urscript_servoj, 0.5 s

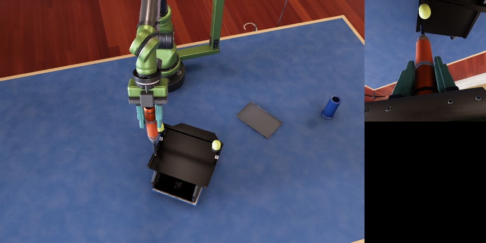R joints 17 5 0 92 -20 76 -23, 415 -121 304, 31 -7 -95, 26 96 1, 35. Camera 962 -178 1086, -55 15 -82, 26 97 0
servoj([0.3005, 0.0822, 0.0067, 1.6138, -0.3504, 1.3278, -0.4045])
rq_move(161)

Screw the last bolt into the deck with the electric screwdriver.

servoj([0.3040, 0.1339, 0.0016, 1.5794, -0.3747, 1.3489, -0.4184])
rq_move(255)
